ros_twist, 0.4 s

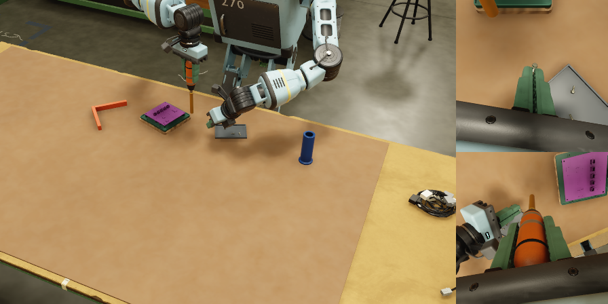R 527 -21 243, 0 0 -100, -30 -96 0, 31. L 509 43 55, -17 -62 -77, -88 44 -16, 2. Base. Camera 1856 671 1161, -71 -30 -64, -40 92 2

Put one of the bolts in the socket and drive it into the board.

right_twist: {linear: {x: 0.000, y: 0.000, z: 0.000}, angular: {x: 0.00, y: 0.00, z: 0.00}}
right_gripper: {position: 0.000}
left_twist: {linear: {x: 0.043, y: -0.094, z: -0.002}, angular: {x: -0.78, y: 0.63, z: 0.24}}
left_gripper: {position: 0.000}
cmd_vel: {linear: {x: 0.000, y: 0.000}, angular: {z: 0.000}}
